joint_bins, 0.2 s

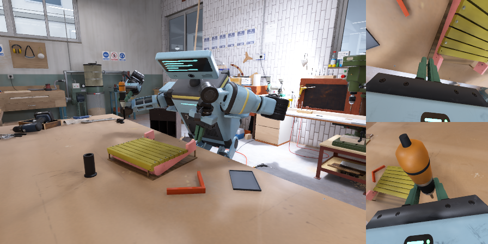R joints 99 54 -24 134 -113 94 40, 513 -246 1025, 77 28 -57, 33 -94 -1, 35. L joints 128 54 -78 100 -71 96 50, 513 255 889, -9 -27 -96, 4 -96 26, 6. Torso joints 263. Base. Camera 1240 719 1153, -78 -59 -22, -60 80 0

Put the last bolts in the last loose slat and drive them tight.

128 128 128 128 128 128 128 0 130 108 123 111 135 139 154 0 128 128 128 128
